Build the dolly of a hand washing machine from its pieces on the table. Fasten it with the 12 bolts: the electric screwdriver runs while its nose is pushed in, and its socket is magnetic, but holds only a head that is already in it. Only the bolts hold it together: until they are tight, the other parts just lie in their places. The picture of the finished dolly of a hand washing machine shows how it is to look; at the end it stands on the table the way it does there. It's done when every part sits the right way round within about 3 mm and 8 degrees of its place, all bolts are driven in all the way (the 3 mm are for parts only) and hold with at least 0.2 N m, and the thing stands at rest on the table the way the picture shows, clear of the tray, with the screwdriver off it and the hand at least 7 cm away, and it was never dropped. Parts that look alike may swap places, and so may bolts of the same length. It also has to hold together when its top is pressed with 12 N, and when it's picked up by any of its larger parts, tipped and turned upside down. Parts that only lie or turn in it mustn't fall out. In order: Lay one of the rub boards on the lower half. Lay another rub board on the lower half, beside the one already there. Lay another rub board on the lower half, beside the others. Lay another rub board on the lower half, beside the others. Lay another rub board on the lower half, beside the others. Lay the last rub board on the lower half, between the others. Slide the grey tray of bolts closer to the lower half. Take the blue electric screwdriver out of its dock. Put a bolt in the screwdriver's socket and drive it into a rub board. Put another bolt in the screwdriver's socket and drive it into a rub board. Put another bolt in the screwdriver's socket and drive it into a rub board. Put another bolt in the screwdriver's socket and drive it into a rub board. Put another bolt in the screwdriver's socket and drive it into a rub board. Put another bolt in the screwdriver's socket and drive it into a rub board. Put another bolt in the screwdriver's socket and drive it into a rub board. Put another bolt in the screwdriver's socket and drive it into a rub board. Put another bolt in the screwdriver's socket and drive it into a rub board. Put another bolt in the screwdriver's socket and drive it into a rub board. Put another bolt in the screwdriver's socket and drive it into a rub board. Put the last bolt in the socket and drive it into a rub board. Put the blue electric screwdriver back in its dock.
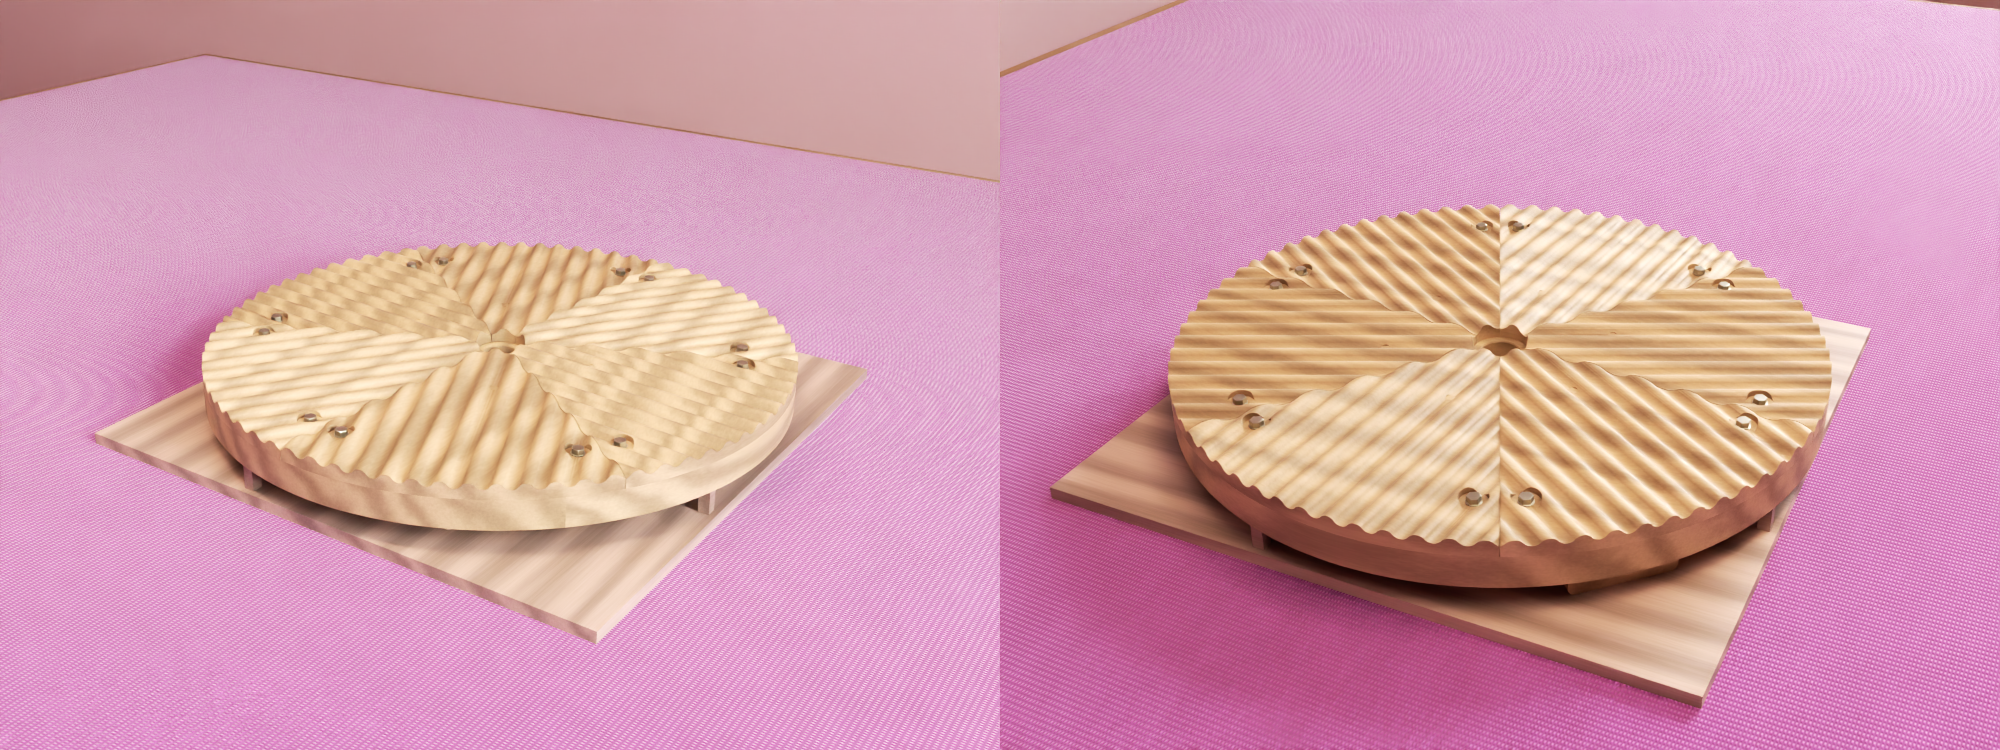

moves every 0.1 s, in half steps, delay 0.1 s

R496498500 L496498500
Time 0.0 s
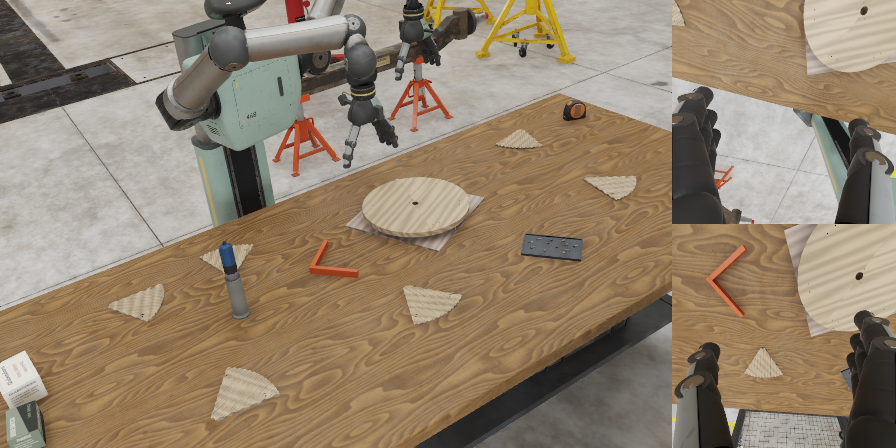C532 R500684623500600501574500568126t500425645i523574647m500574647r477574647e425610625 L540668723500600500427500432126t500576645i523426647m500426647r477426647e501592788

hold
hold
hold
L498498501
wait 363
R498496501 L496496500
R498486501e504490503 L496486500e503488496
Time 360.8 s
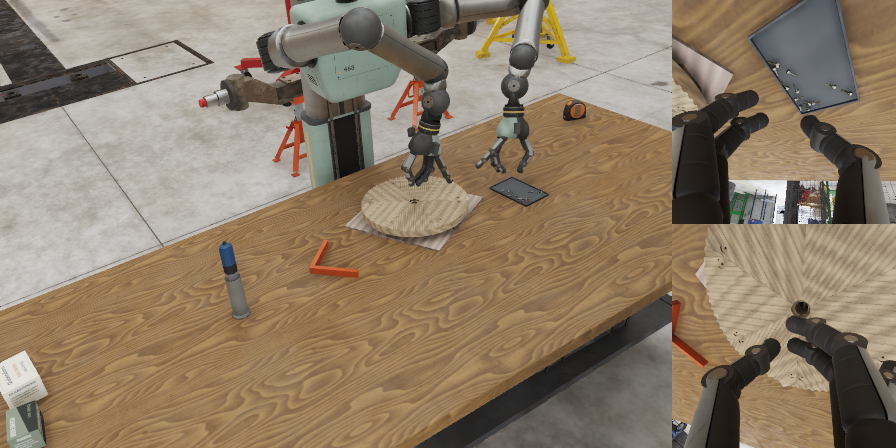C532 R531728658472595487585531542006t500487645i523511647m500511646r477601631e501612642 L603735676491593463600509499028t500524645i523467646m500479647r477398630e635640766

Lt500492497i500509499m500505498r500501500
Lt500482492i500520496m500513495r500503502
Lt500473485i500528492m500522490r500505504
Lt500474485i500525492m500521490r500505504
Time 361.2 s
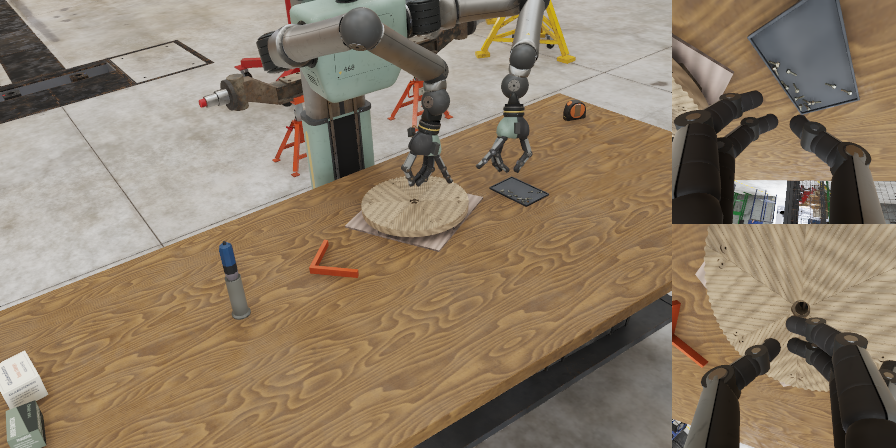C532 R531728658472595487585531542006t500487645i523511647m500511646r477601631e501612642 L603735676491593463600509499006t500512643i523475645m500489645r477402633e635640766

Lt500480488i500517494m500518491r500504503
Lt500482490i500508498m500520491r500503502
Lt500484491i500502500m500520491r500502501
Lt500486493i500499502m500519492r500501500
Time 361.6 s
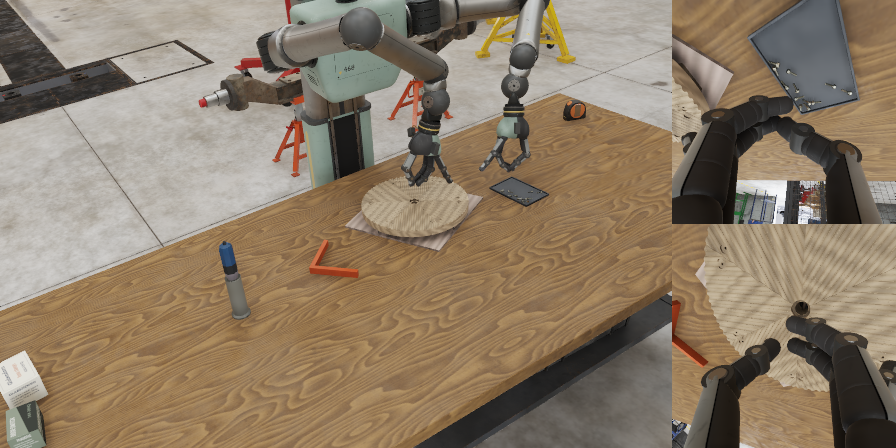C532 R531728658472595487585531542006t500487645i523511647m500511646r477601631e501612642 L603735676491593463600509499000t500501639i523499638m500491644r477410639e635640766

Lt500490495i500497503m500517493
Lt500493496i500495503m500515494
Lt500511505i500491507m500499501r500482487
Lt500511505i500492506r500480485
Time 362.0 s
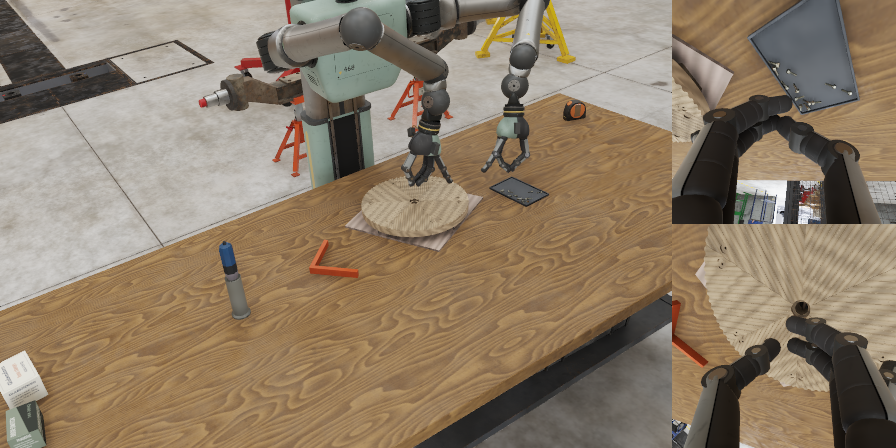C532 R531728658472595487585531542006t500487645i523511647m500511646r477601631e501612642 L603735676491593463600509499000t500502640i523497641m500490645r477416643e635640766

hold
Lm500499501r500493494
hold
hold
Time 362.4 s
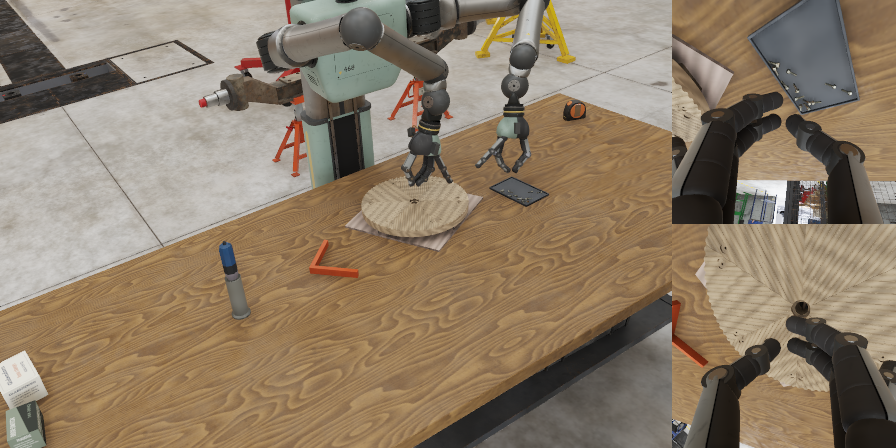C532 R531728658472595487585531542006t500487645i523511647m500511646r477601631e501612642 L603735676491593463600509499005t500512645i523490647m500489647r477397629e635640766

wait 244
Rt500498501i500502501m500502501
Rt500486505i500514504m500514504r500496503
Rt500466507i500536506m500535506r500486510
Rt500448502i500544503m500546504r500478514
Rt500451497i500540498m500549496r500482510
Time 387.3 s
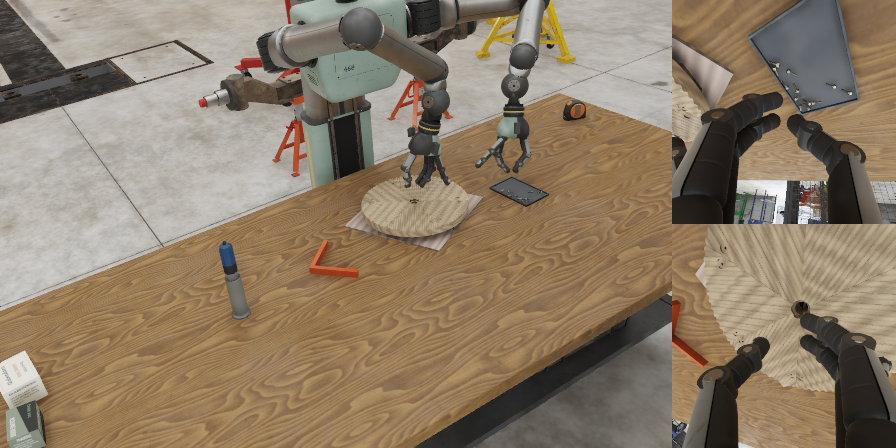C532 R531728658472595487585531542046t500469651i523533653m500532652r477590639e501612642 L603735676491593463600509499006t500512645i523490647m500489647r477398629e635640766

Rt500465494i500533494m500533494r500492504
Rt500480494m500518494r500500499
Ri500512496r500504497
Ri500504498r500505497
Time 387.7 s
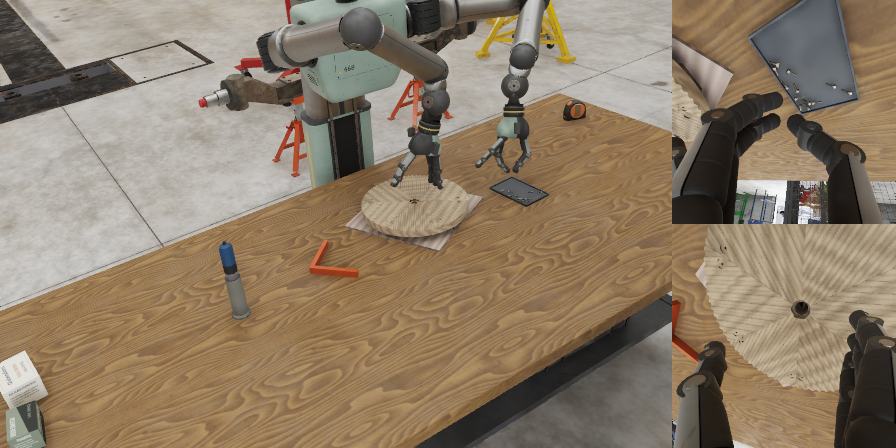C532 R531728658472595487585531542126t500428647i523572648m500572647r477573649e501612642 L603735676491593463600509499006t500512645i523490647m500489647r477398629e635640766

Rr500505497 Lt500502500i500498501m500499500
Rr500505497 Lt500513504i500483505m500488503
Rr500505497 Lt500530506i500454505m500466505
Rr500505497 Lt500548503i500432495m500448502
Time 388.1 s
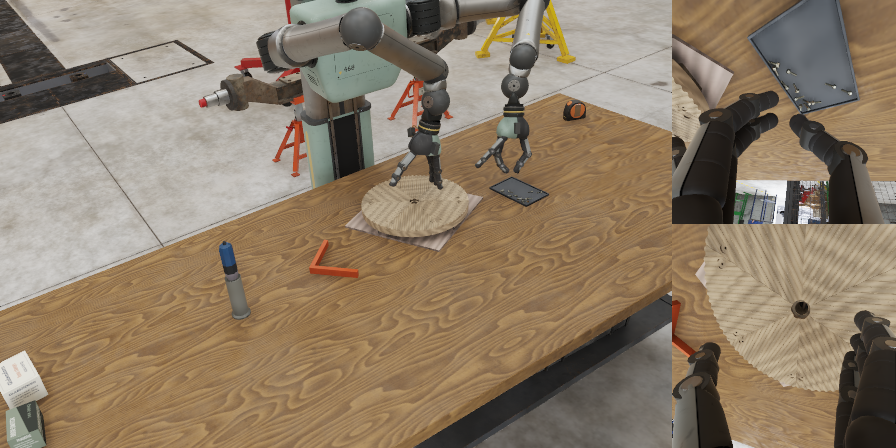C532 R531728658472595487585531542126t500425645i523574647m500574646r477572649e501612642 L603735676491593463600509499017t500518647i523481650m500483649r477398629e635640766

Rr500505496 Lt500552497i500434484m500449497
Li500450478
Rr500504497 Lt500523494
Rr500500499 Lm500495498
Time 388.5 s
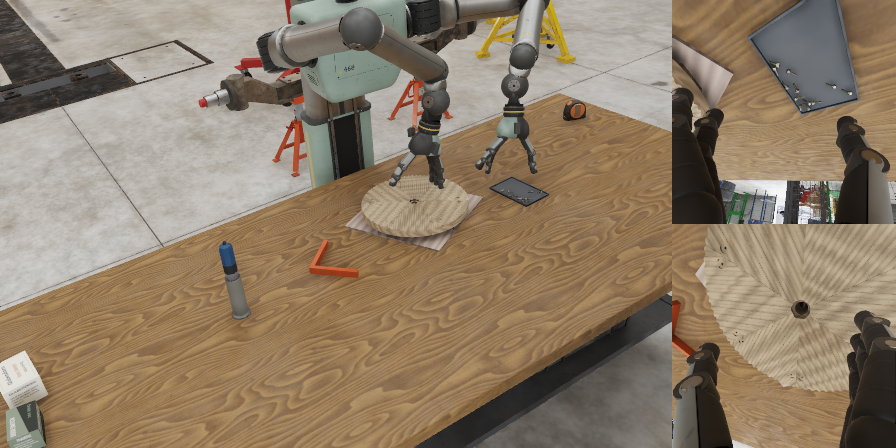C532 R531728658472595487585531542126t500424645i523574647m500574646r477575647e501612642 L603735676491593463600509499122t500568648i523406637m500429648r477398629e635640766

Li500494495
hold
Rr500499500
hold
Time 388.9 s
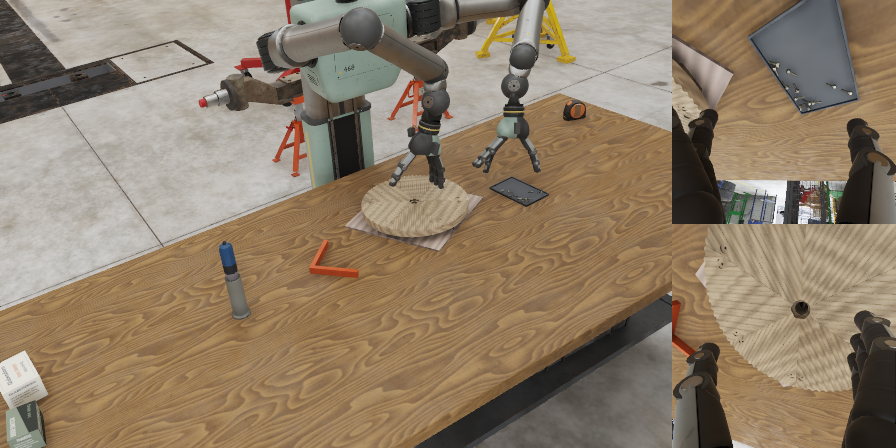C532 R531728658472595487585531542126t500424645i523574647m500574646r477574647e501612642 L603735676491593463600509499126t500575645i523398630m500426647r477398629e635640766

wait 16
R493496499 Lt500497500m500502499
R481490494 Lt500493500m500506499
R466482484 L498496501503498501500t500490500m500508499
R447472470498504496500 L500494500t500489500m500510500
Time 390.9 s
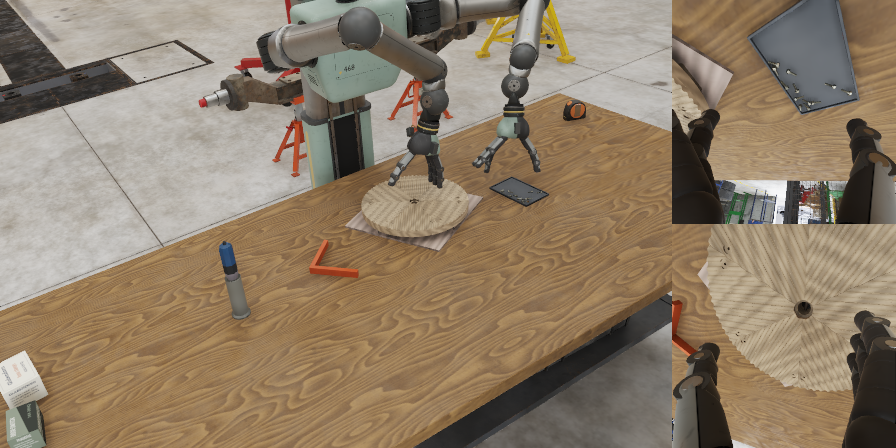C532 R530728658472595487585531542126t500424645i523574647m500574646r477574646e500611641 L603735676491593463600509499125t500572645i523397629m500429647r477398629e635640766

R435464456494512489500t500503500i500497500m500497500r500497500 L502494499503496501500t500490500m500510500
R434462442488524477500t500506500i500494500m500493500r500494500 L500494500504496500500t500492500m500511500
R443464433482534467500t500509500i500491500m500491500r500491500 L501492502504494500500t500494500m500511500
R454468432483540461500t500510500i500490500m500490500r500490500e381474465 L504492503505494502500t500494500m500511500
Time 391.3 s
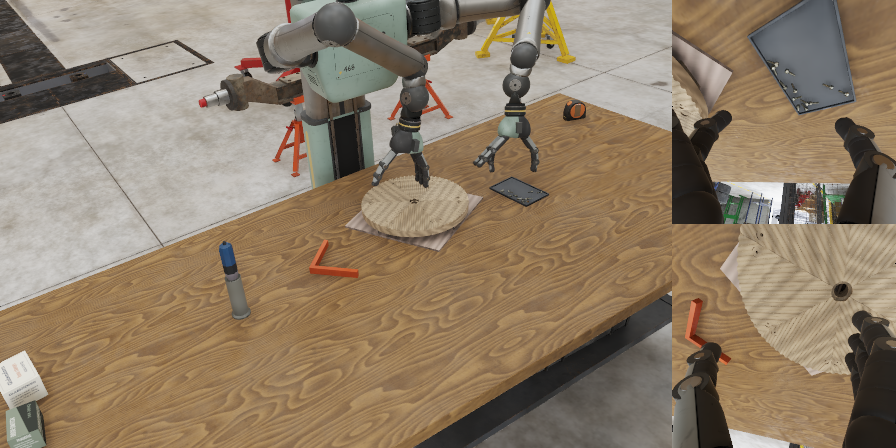C532 R518721648479597484591525532125t500427645i523570647m500570647r477570647e483604632 L604734676491594466599510502101t500561645i523397629m500442646r477398629e635639765

R463472432484544459500t500510500i500490500m500490500r500490500 L506492503507494501500t500494500m500511500
R468474433488544457500t500508500i500490500m500489500r500489500 L505492502507492501500t500493500m500511495
R468476433492542456500t500507500i500489500m500489500r500489500 L505492502509492500500t500492499m500512490
R465476432493542454500t500506500i500489500m500489500r500489500 L505492502509490500500t500491500m500511487
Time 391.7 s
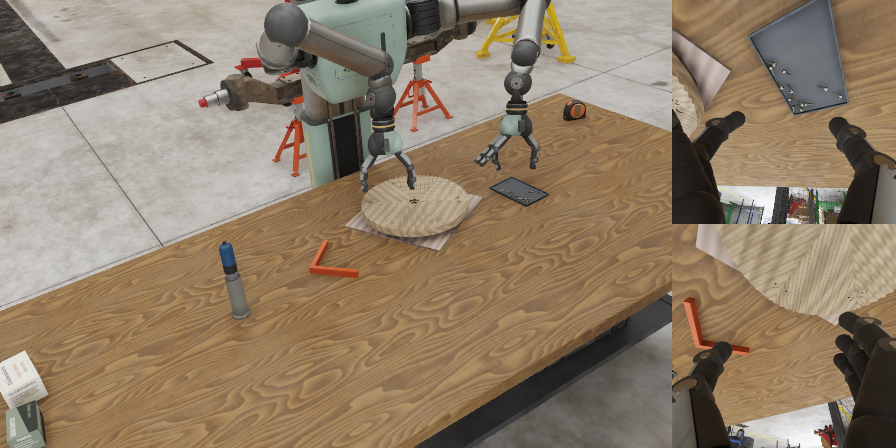C532 R510715633503597476600497499102t500439645i523558647m500558647r477558647e455600624 L605733676492595470599511507081t500554645i523397629m500456646r477398629e636639763

R465476432496542455500t500507500i500489500m500490500r500490500e339552490 L506490499509490500500t500491497m500510489
R466474434499540453500t500507499i500496500m500495500r500495500 L507488501509490500500t500491494m500510493e502484474
R466476434504538452500t500508499i500496500m500496500r500496500e338568525 L507488501511488499500t500491491m500510497
R470478437507536451500t500509500e343588542 L508488502511488499500t500491488m500510499e501486472
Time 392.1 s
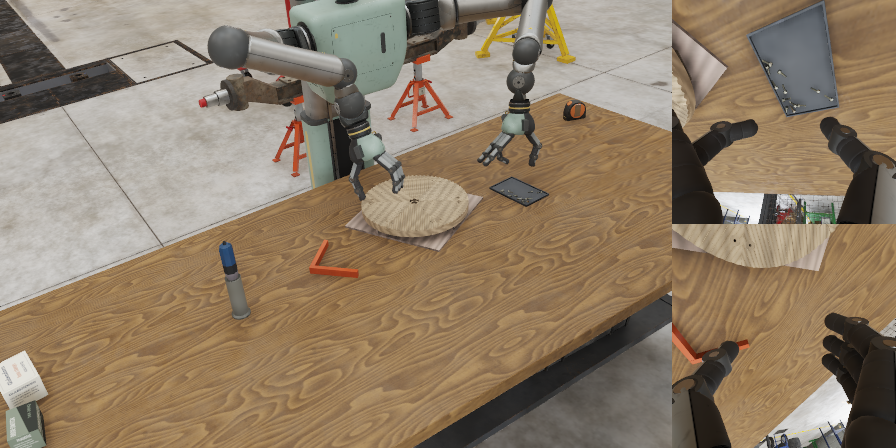C532 R504710618528591469588463469083t500445645i523546647m500546647r477546647e421609623 L607731676494597476598510515057t500544643i523397629m500470632r477398629e636636759

R470480437509536450500t500503500i500496500m500495500r500496500 L511490503512488500500t500491489m500510500
R468474433511536449500t500515499i500489499m500490499r500490499 L512486500511488499500t500491492m500511500
R466476434513534449500t500526496i500484498m500485498r500484498 L508490502511488499500t500492496m500505500
R469476435518530449500t500499500i500502500m500503500r500502500 L508488502509488500500t500493499m500505500
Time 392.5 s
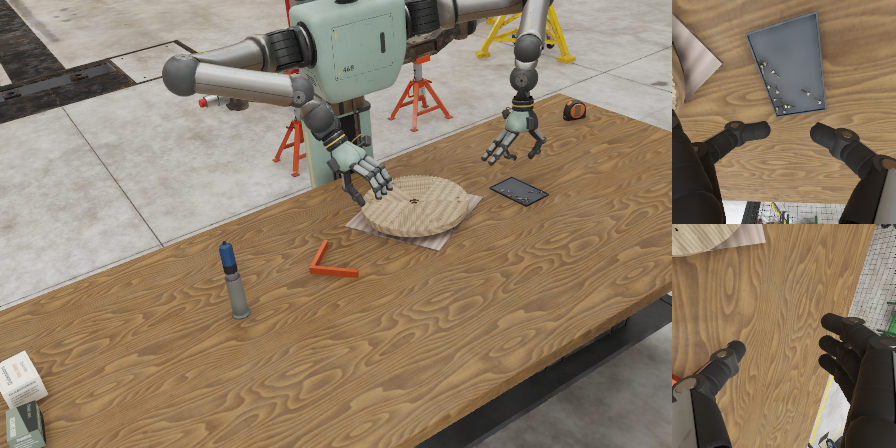C532 R498705603550579464556439445070t500453645i523542647m500541646r477542647e389627634 L609729677496599483596508525033t500532630i523397629m500482631r477398629e636634754

R467476431520528448500t500493501 L510490501509488500500t500494501m500504500
R468478433521524447500t500488501 L510492501511490499500t500493501
R470478432523524446500 L510492501511490499500t500491500
R471478434528522446500 L507490501508492498500t500489500
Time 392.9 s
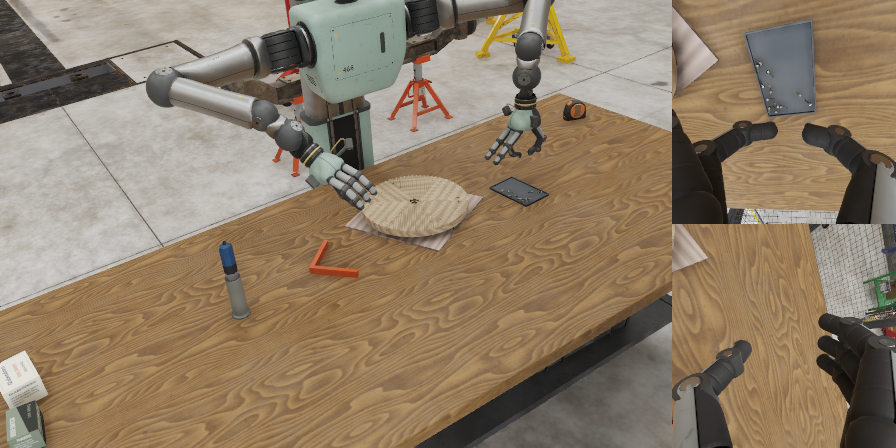C532 R492699588569561462518434427068t500457645i523542647m500542646r477542647e375637648 L611727677498600490594505534020t500525629i523397629m500487631r477398629e636632749

R472478436529518448500 L505492502506492499500t500497498i500501500m500506497
R468478433530514447500 L506494503506492499500t500493495i500503503m500515491r500503502
R472478436530512447500 L505494502504494500500t500488492i500506505m500522485r500506505
R472480436533510448500 L505494502504496498500i500506505m500516489r500506505
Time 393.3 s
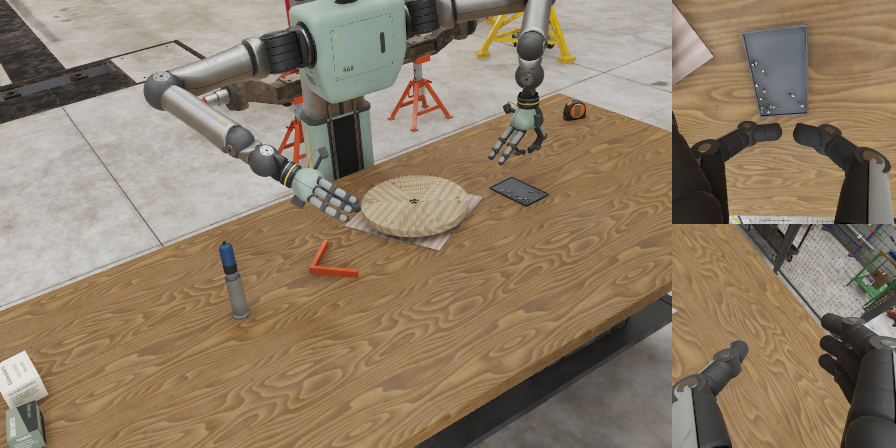C532 R485694573584539462483453414072t500454645i523543647m500544646r477543647e373640651 L613725677499600496591503540006t500517628i523399630m500493628r477398630e635631746

R472480436534506450500 L505494502504496498500t500499503i500497498m500489507r500497497
R475480441530502454500 L504496503504496498500r500495496e497488486
R484482454525500462500e528526469
R491486471518500474500e518534483 L501498502502498499500
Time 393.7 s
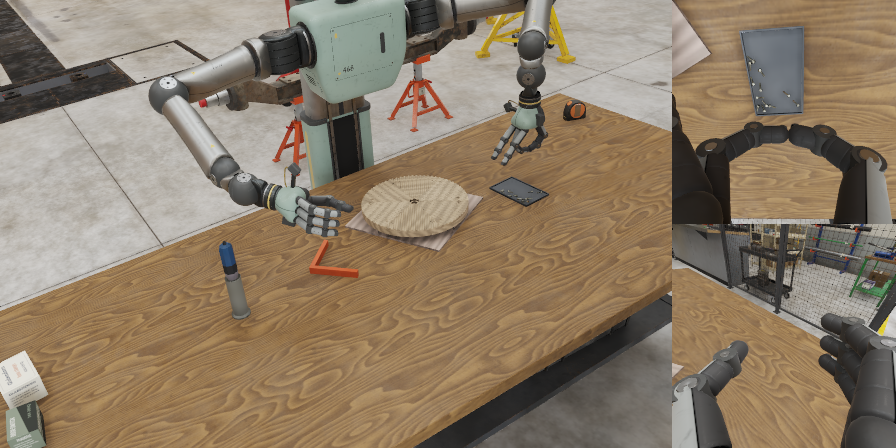C532 R479690559592516465467485407072t500454645i523543647m500544646r477543647e377643645 L614724677500600499590501543001t500513628i523400631m500494628r477400631e635630744

R494492485510500485500e507536496 Le498490492
R494492489506500490500e504538503 L500496504501498502500m500499500
R494494494505502493500 L500496504
R497498499
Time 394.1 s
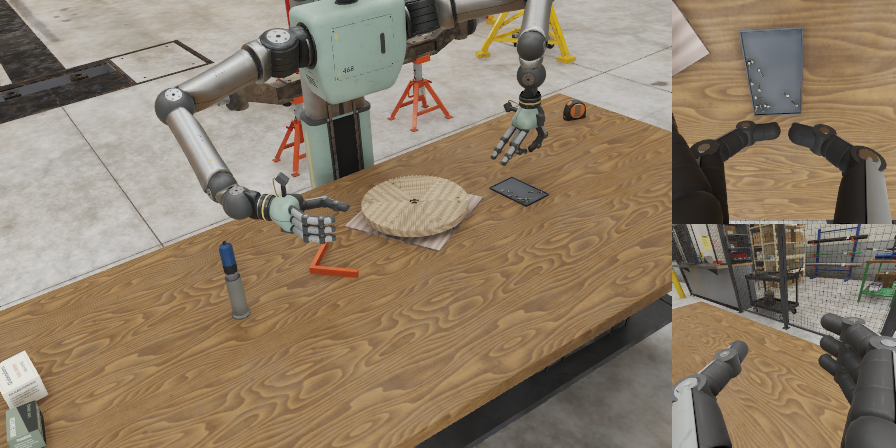C532 R478687553594506467467499406072t500454645i523543647m500544646r477543647e379650644 L614724677500600500590500544006t500513629i523398629m500489631r477397629e634628743

hold
R501498502
hold
B497497496
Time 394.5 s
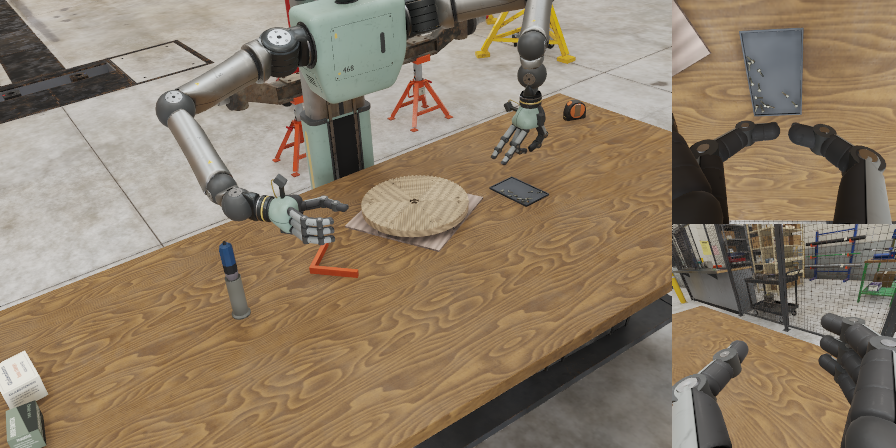C532 R477687553594505466466500406072t500454645i523543647m500544646r477543647e379651644 L614724677500600500590500545007t500513629i523398629m500489631r477397629e634627743

B490489485
B479478469
B470468455
B464463447
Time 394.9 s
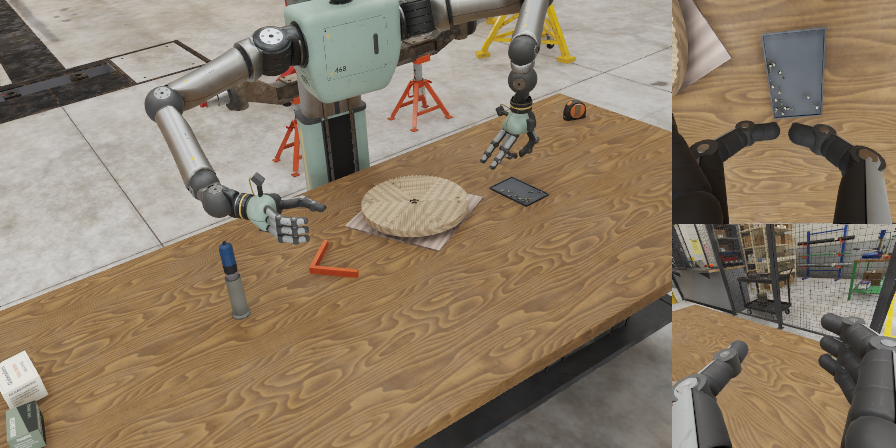C532 R458687556591506460460500408072t500454645i523543647m500544646r477543647e368651651 L602725672499600500592501539007t500513629i523398629m500489631r477397629e628627738

B462461444
B464464448
B470469457
L507504501500500500500 B481480471
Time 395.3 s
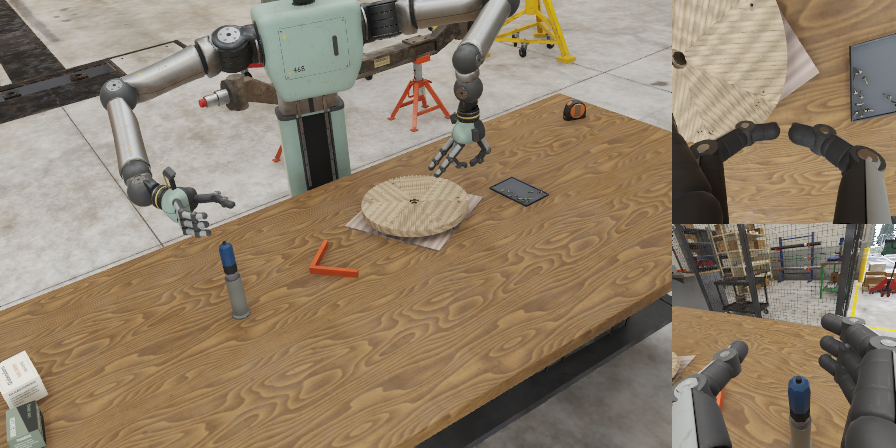C532 R404688572584505446446501416072t500454645i523543647m500544646r477543647e333651680 L566723662500600500597500523007t500513629i523398629m500489631r477397629e604627723

B492492486
hold
hold
hold
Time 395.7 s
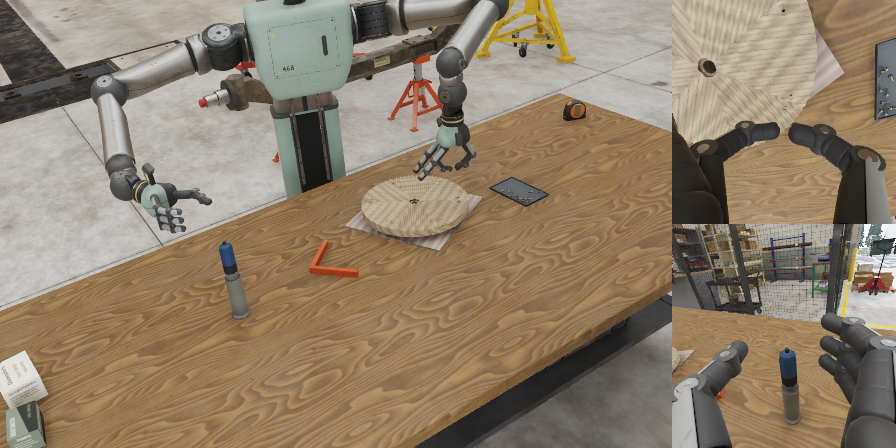C532 R395687576582505443443500418072t500454645i523543647m500544646r477543647e323651690 L559725660500600500598500520007t500513629i523398629m500489631r477397629e595628719

L494492506
hold
hold
hold
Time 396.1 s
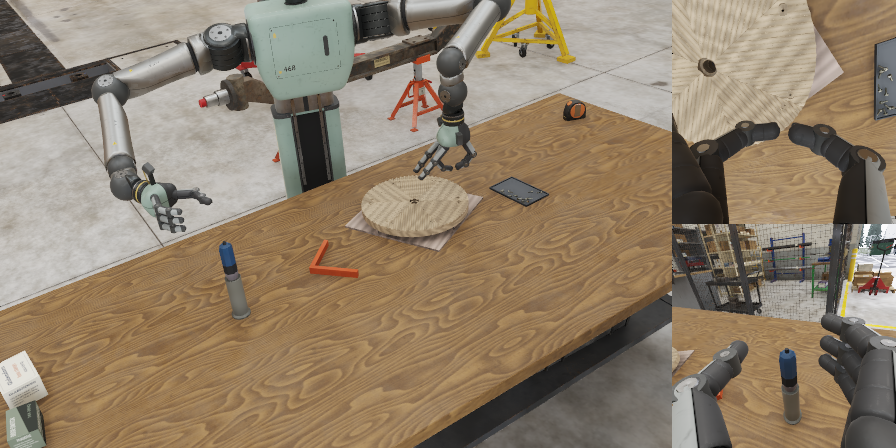C532 R394687577582505442442500418072t500454645i523543647m500544646r477543647e323651690 L559724661500600500598500520007t500513629i523398629m500489631r477397629e596627719

hold
hold
hold
hold
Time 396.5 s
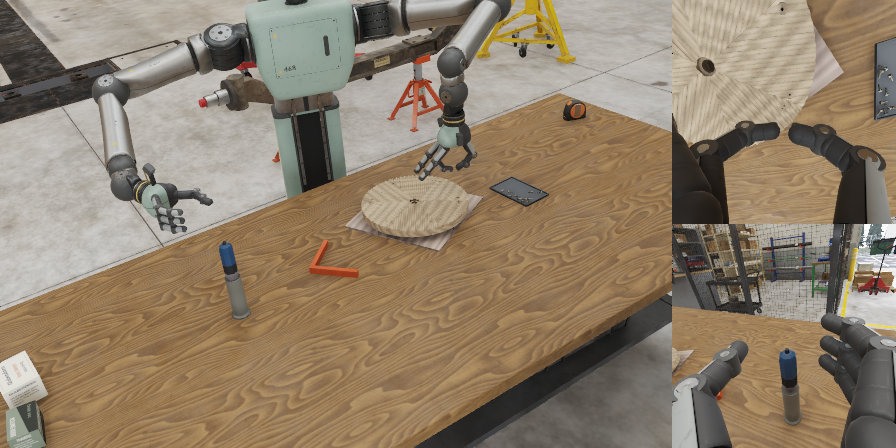C532 R394687576582505443443500418072t500454645i523543647m500544646r477543647e323651690 L559724661500600500598500520007t500513629i523398629m500489631r477397629e596627719

hold
hold
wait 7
R501502502
R499514503
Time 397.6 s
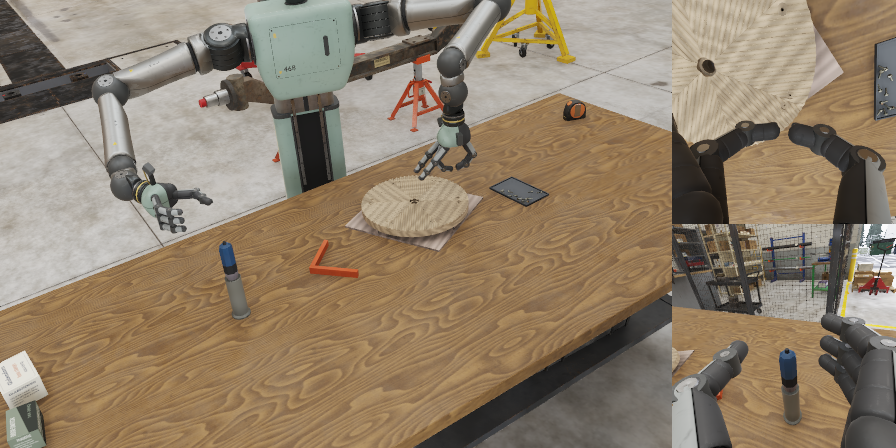C532 R394687576582505443442500418072t500454645i523543647m500544646r477543647e323651690 L559724661500600500598500520007t500513629i523398629m500489631r477397629e596627719

R499528503
R498546501
R498562501
R496576502
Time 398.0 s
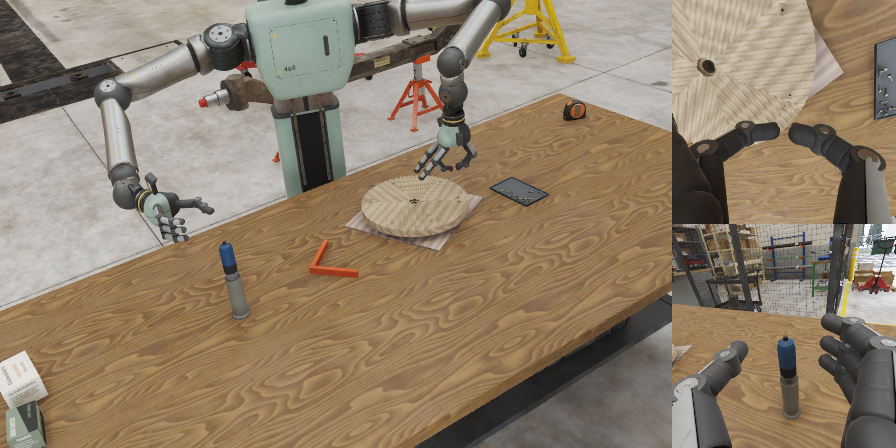C532 R394696576582505443443500418072t500454645i523543647m500544646r477543647e325653688 L559724661500600500598500520007t500513629i523398629m500489631r477397629e596627719

R496580502
R496568502
R499554503
R499538503
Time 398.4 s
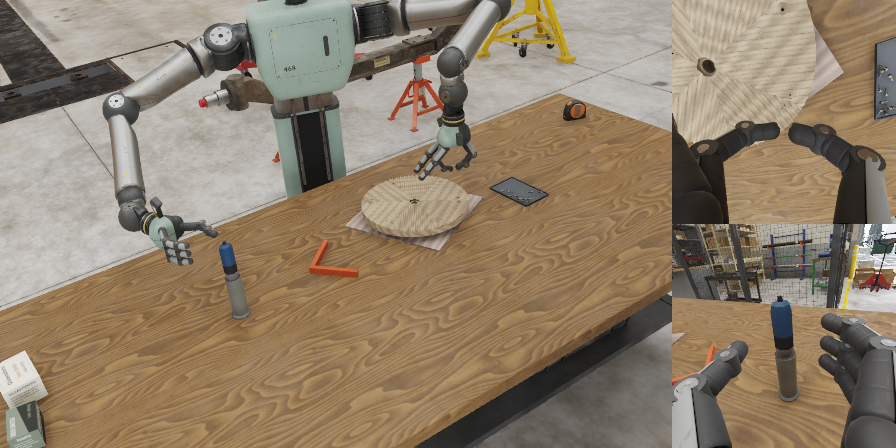C532 R393712576582505443443500418072t500454645i523543647m500544646r477543647e329662684 L559724661500600500598500520007t500513629i523398629m500489631r477397629e596627719

R499522503
R499508503
hold
hold
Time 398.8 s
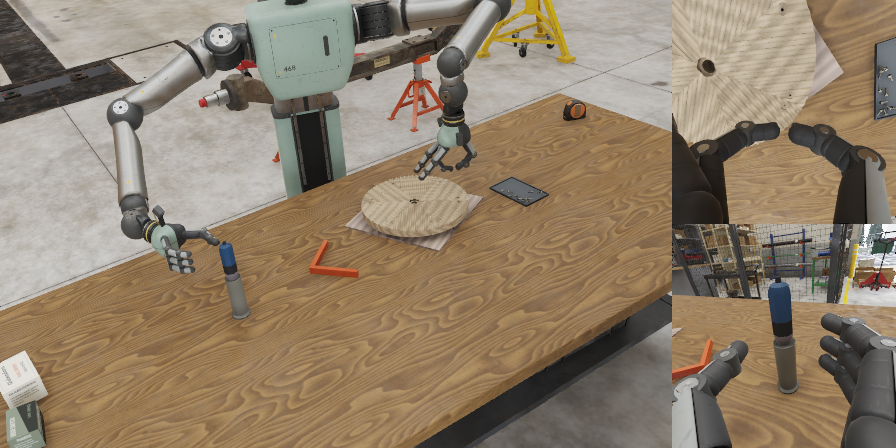C532 R393716576582505443443500418072t500454645i523543647m500544646r477543647e331666683 L559724661500600500598500520007t500513629i523398629m500489631r477397629e596627719

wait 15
R506496499
R517496493e507512496
R532498483
R546500475e521524484
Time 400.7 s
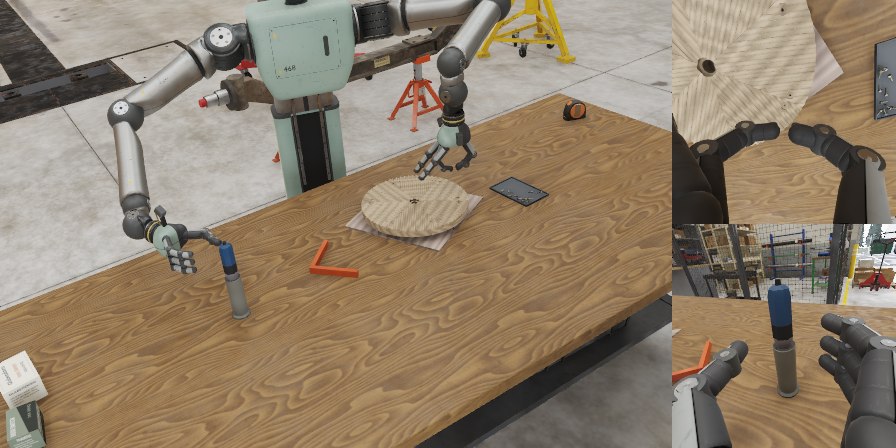C532 R395716575582505443443500418072t500454645i523543647m500544646r477543647e332667683 L559724661500600500598500520007t500513629i523398629m500489631r477397629e596627719

R548496471t500504500i500497500m500496500r500496500
R541498475t500507500i500493500m500493500r500493500e522524486
R531496478t500510500i500490500m500490500r500490500
R530498484t500503500i500499500m500499500r500499500e521520488
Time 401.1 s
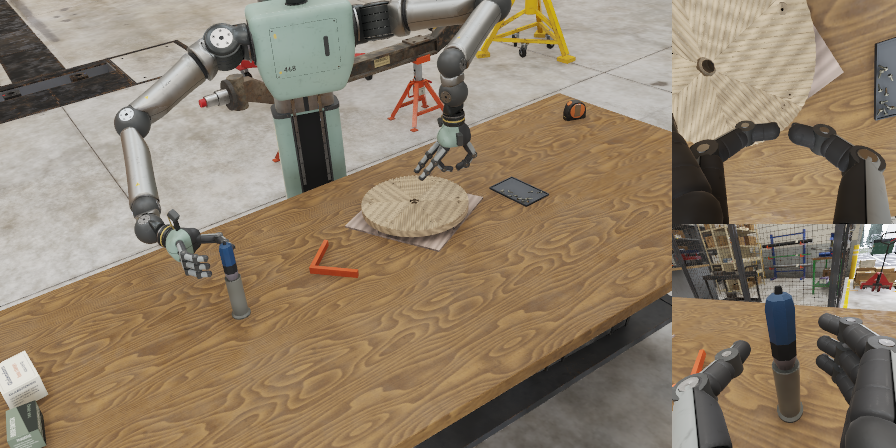C532 R404716569582505443443500418064t500458645i523540647m500539646r477539647e336672680 L559724661500600500598500520007t500513629i523398629m500489631r477397629e596628719

R527496483t500509499i500496500m500495500r500495500
R522498486t500521495i500489498m500489498r500489498
R518496490t500532490i500482497m500482497r500482497
Rt500531489i500481496m500481496r500481496
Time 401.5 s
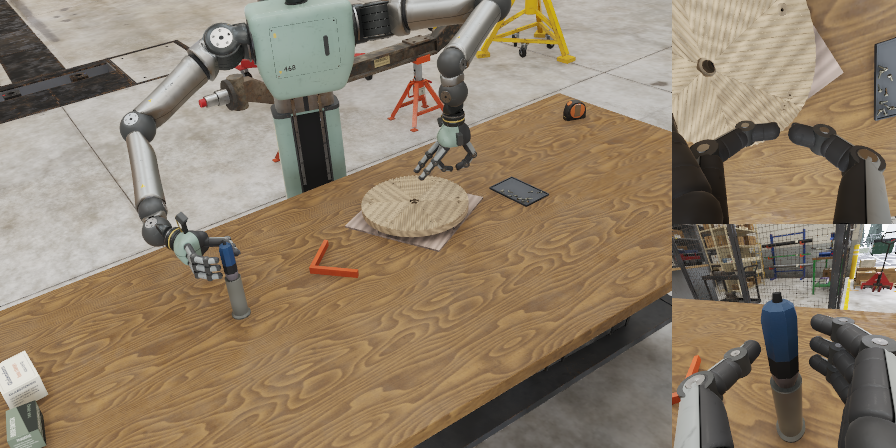C532 R410716565582505443443500418041t500472643i523531646m500530646r477530646e340675677 L559724661500600500598500520007t500513629i523398629m500489631r477397629e596627719

Rt500490503i500503501m500504501r500504501
R498500501t500483505i500506502m500507502r500509502
Rt500482505i500507502m500508502r500510502
R501498502t500490502i500503501m500504501r500504501
